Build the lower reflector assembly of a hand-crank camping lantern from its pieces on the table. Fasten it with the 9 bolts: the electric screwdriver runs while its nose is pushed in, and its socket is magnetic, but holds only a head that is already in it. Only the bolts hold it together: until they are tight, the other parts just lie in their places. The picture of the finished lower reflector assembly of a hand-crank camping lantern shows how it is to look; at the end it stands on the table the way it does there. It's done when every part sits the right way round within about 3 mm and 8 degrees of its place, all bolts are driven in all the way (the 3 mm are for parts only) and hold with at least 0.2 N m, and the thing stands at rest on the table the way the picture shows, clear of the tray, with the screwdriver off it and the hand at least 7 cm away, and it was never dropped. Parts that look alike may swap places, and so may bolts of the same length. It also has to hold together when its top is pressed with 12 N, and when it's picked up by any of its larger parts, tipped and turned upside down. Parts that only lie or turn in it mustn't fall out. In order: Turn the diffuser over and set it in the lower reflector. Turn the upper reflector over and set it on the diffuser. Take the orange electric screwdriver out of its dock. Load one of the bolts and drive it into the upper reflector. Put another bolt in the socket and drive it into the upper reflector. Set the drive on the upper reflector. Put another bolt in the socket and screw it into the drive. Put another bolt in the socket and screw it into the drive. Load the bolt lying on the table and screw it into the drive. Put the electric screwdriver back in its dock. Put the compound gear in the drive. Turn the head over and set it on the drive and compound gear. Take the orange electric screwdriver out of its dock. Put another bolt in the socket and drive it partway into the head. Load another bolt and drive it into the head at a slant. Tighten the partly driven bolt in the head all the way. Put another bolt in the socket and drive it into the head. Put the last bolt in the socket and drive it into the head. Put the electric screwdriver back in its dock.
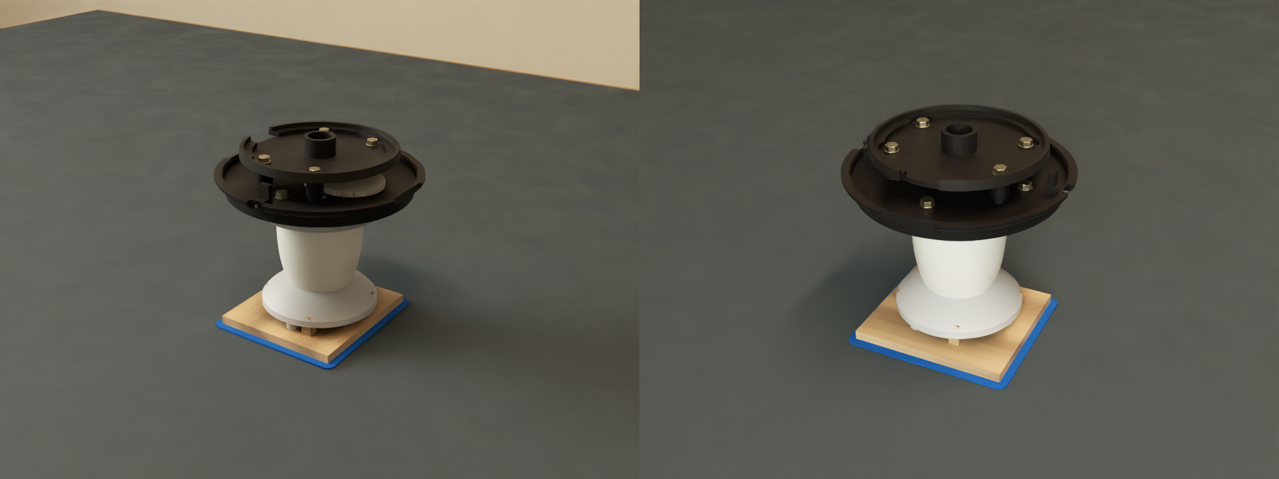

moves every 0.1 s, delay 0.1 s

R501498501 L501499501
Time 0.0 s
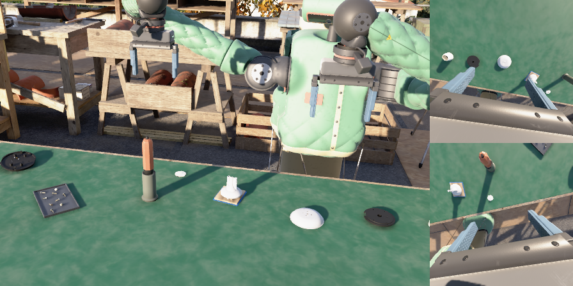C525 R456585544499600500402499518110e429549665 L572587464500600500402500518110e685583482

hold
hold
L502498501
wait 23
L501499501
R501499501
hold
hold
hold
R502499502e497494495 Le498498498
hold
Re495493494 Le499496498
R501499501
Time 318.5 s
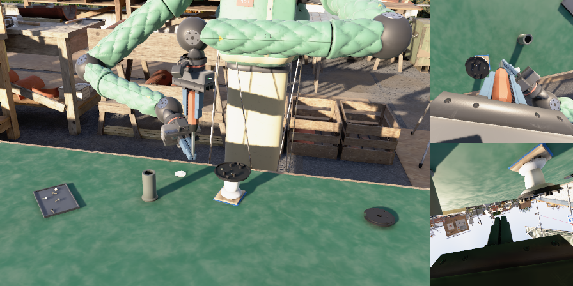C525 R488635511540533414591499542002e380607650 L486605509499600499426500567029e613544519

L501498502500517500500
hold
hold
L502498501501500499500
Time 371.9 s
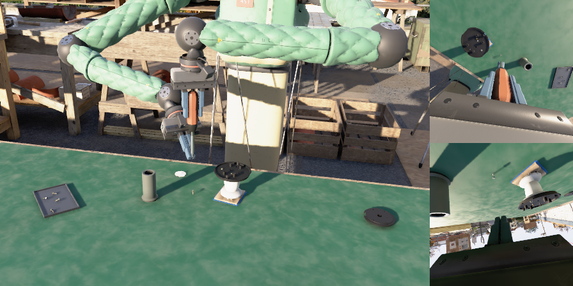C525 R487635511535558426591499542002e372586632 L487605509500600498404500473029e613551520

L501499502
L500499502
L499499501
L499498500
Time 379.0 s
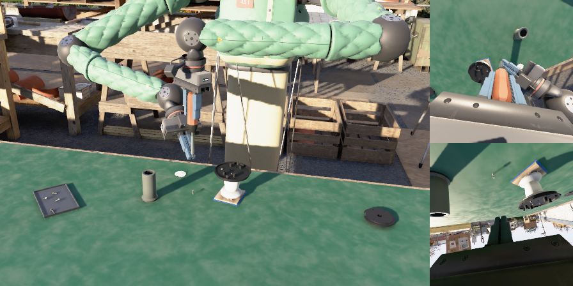C525 R487636511534558426591499542002e372586632 L485606510499600499437500577029e613546519

hold
L501499501500496500500
L501499502500489500500e495502500
L500499502500483500500
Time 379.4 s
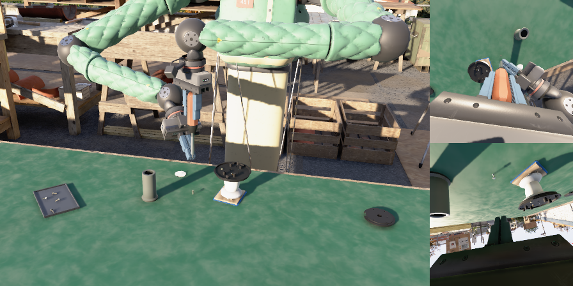C525 R487636511535558426591499542002e372586632 L485606510500600499431500572029e612546519

L500498501500481501500
L501499500500481501500
L502499499500481501500
L503499500500481501500
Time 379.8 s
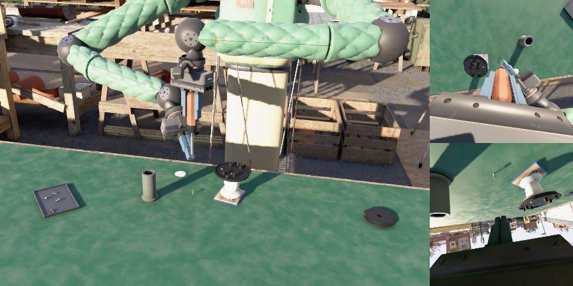C525 R487636511534558426591499542000e372586632 L486606509500600499413500549029e612548519

L502499501499482501500e497504501
L502499502499481500500
L501499502500481500500
L500500501500481500500
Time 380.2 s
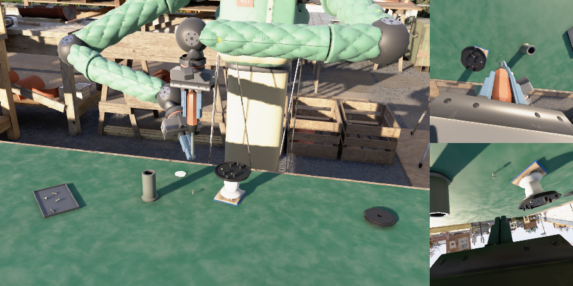C525 R487636511534558426591499542001e372586632 L486606509500600499403500523029e613549520

L500499500500481500500
L501499500500482500500
L502499501500481501500e496504500
L502499501499481501500
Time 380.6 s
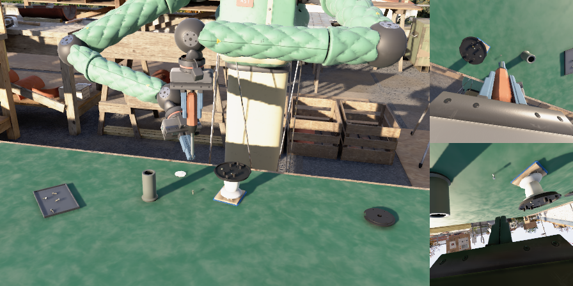C525 R487636511534558426591499542001e372586632 L486606509500600499400500494029e612550520

L501499501499481500500
L501499501500485500500
hold
L501500501500498501500
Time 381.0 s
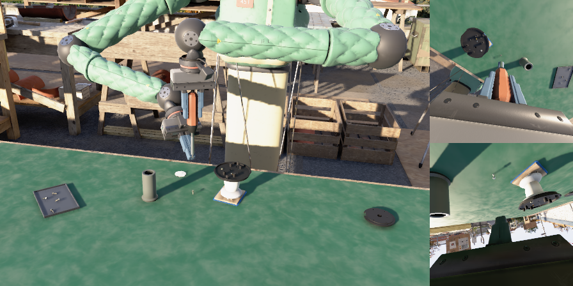C525 R487636511534558426591499542000e372586632 L487606509501600499404500473029e612552520

hold
hold
hold
hold
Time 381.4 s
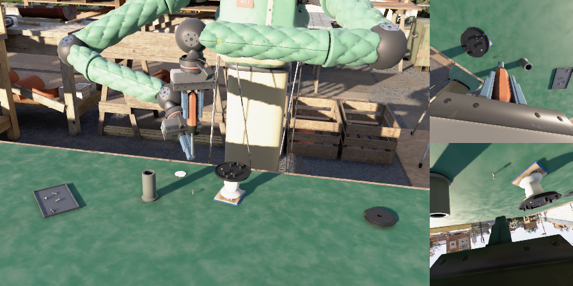C525 R487636511534558426591499542000e372586632 L487606509501600499404500472029e612552520

hold
hold
hold
hold
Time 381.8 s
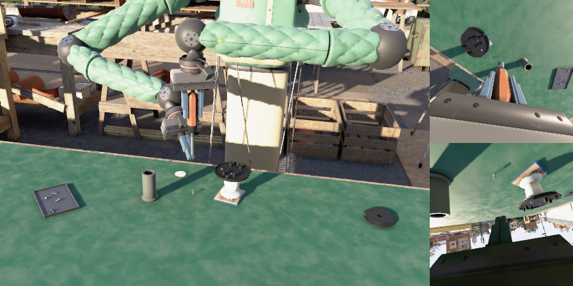C525 R487636511534558426591499542000e372586632 L487606509501600499404501472029e612552520

hold
hold
hold
hold
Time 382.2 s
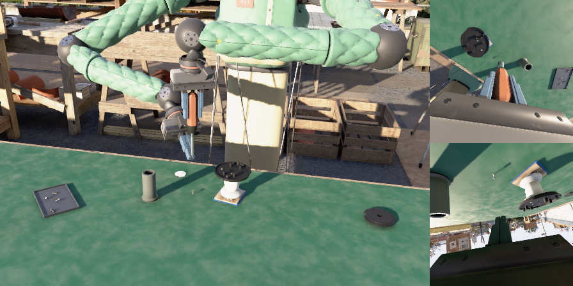C525 R487636511534558426591499542000e372586632 L487606509501600499404500472029e612552520

hold
hold
hold
hold
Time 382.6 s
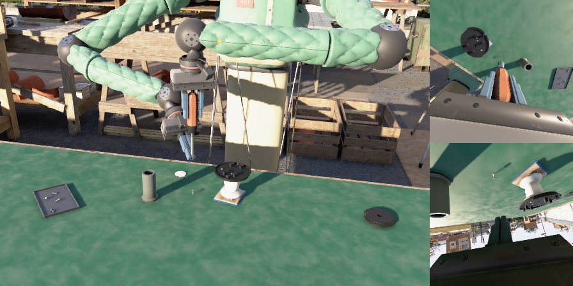C525 R487636511534558426591499542001e372586632 L487606509501600499404500472029e612552520

hold
hold
hold
hold
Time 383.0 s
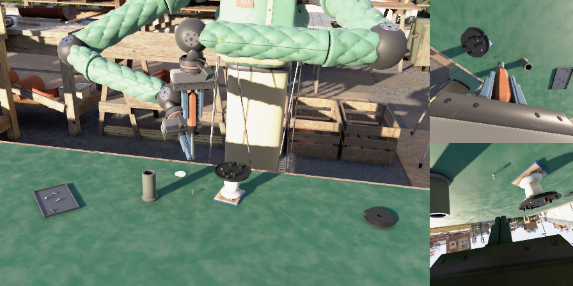C525 R487636511534558426591499542000e372586632 L487606509501600499404500472029e612552520

hold
hold
hold
hold
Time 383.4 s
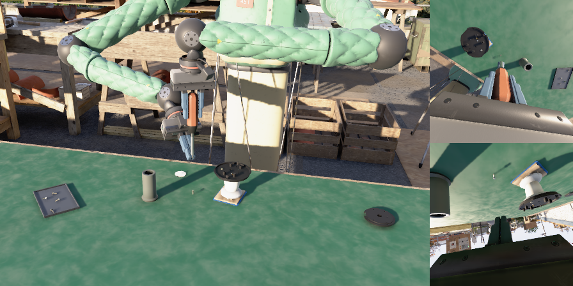C525 R487636511534558426591499542001e372586632 L487606509501600499404500472028e612552520

hold
hold
hold
hold
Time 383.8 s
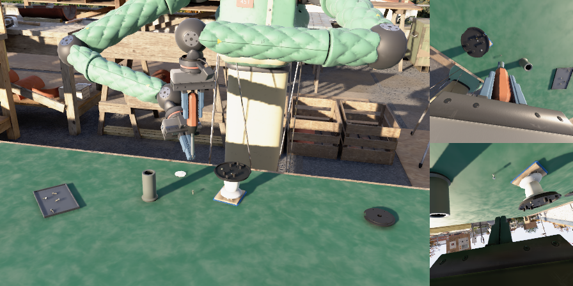C525 R487636511534558426591499542000e372586632 L487606509501600499404500472029e612552520

hold
hold
hold
R501497501500500500514
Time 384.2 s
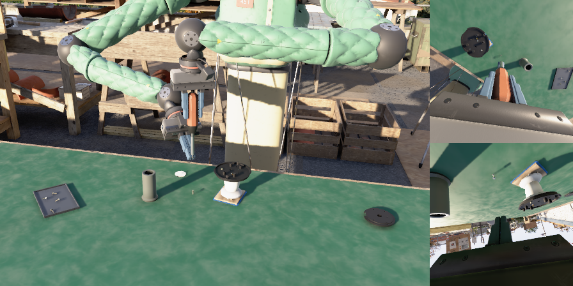C525 R487636511534558426591499542000e372586632 L487606509501600499404500472029e612552520

R501497501500500500512
R501498501
L501497501
R500499503 L501495501
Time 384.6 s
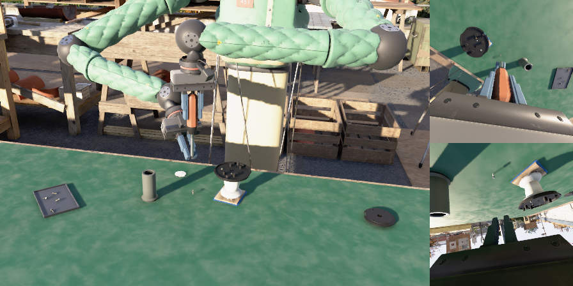C525 R487635511534558426591499542012e372586632 L487606509500600499404500473029e612552520

R499500505 L501493502
R498501508500500499500 L502490502500501500500
R498503510501501498500 L504488502500503500500
R498504509504504497497 L506488502500506500500
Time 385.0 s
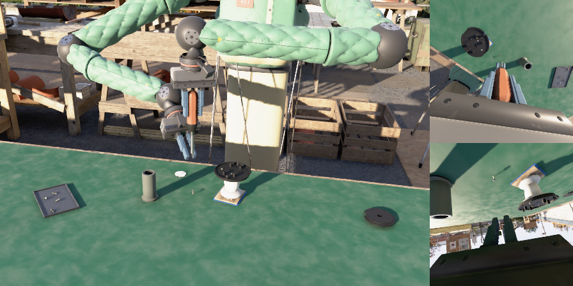C525 R486637514535558426591497541012e371586635 L487603509500600499403500475029e613551520

R499504506507506495506 L510491502500509500500
R500504503509507493500 L514494503500512500500
R502504501510508491500 L517498504500514500500
R503503500511509490500 L518500505500516500500e512498501
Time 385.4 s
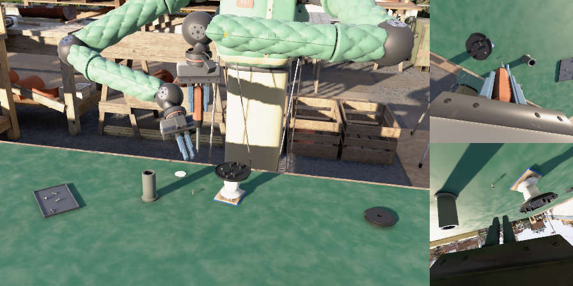C525 R485639515534563430594483530008e371587635 L492602510500600499400500492029e618550520

R503503499511509490500 L518501504500517500500
R503503498512510491500 L518501505500517500500
R503503499512510492500 L518502506500516500500
R504503498511510492500 L518501506500517500500
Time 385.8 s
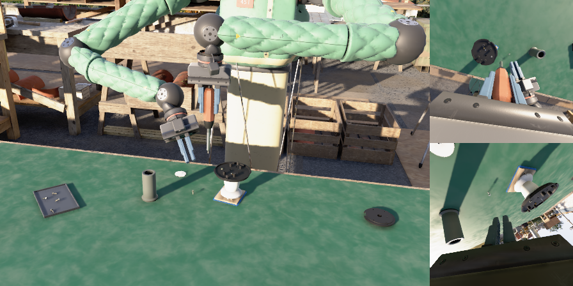C525 R486641514534570437593466512008e373589632 L499603512500600499402500517029e626549521

R504503498511511491500 L518501505500517500500
R503502498512511491500 L518501504501517500500
R503502499511511492500 L518501505501517500500e514498503
R503503499511511493500 L518501505500516500500
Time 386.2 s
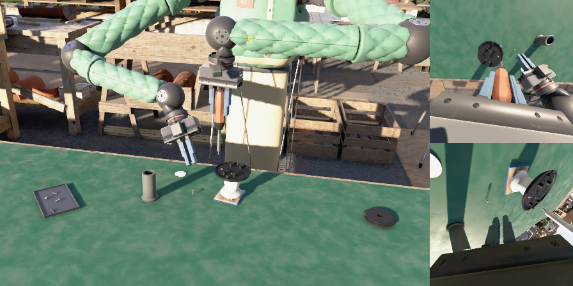C525 R487642513534576444588453490008e376591629 L507605514499600500409500543029e633548522

R503503499511511493500 L518501505499516500500
R503503499511512494500 L518502505500517500500
R503503499511512494500 L517501506500517500500
R503503498511512494500 L517502505500515500500
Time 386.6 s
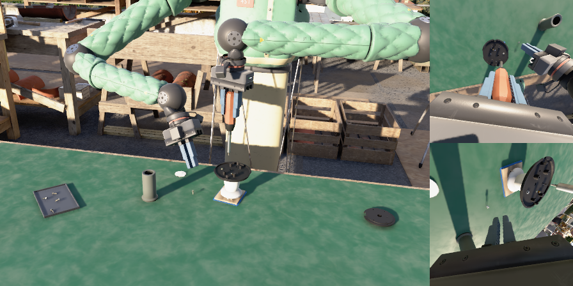C525 R488644512533581451578448466008e379594627 L514606516499600499423500564029e641547524

R503503498511512494500 L514504504500513500500
R503502498511512495500 L511507503500511500500
R503502498511513495500 L508509502500508500500
R503502498510513495500 L504508501500504500500
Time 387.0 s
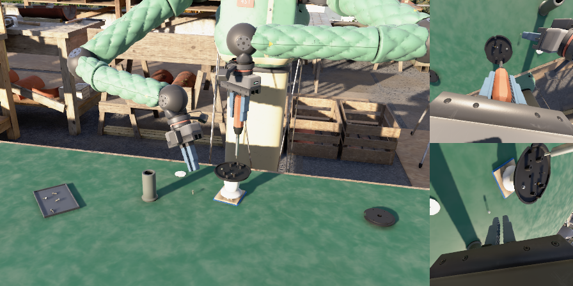C525 R488646510532586459565449444008e383597623 L518610517499600499435500576029e645549526

R503503499510513496500 L501506500
R503502499511513496500 L500503500e497501499
R502502499511513496500 L501500501
R503502498511514497500
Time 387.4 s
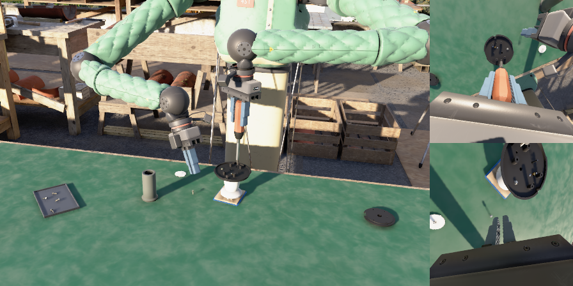C525 R489648509531589467548456425008e386599620 L518613516499600499436500577029e645549526

R503502498510514497500
R503502498510514497500
R503502499510514498500
R503503499511514498500
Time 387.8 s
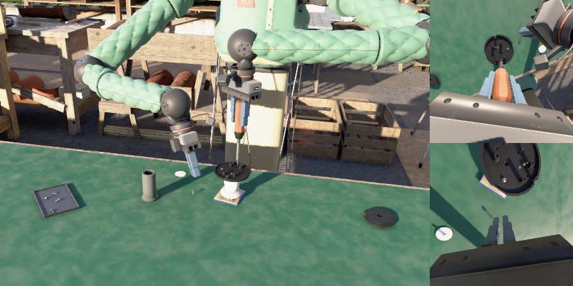C525 R490650508528593475529467410008e391602617 L518612516499600499436500577029e645549526

R503503499511514498500
R503502498510514499500
R502502498510515499500
R502502498510515500500
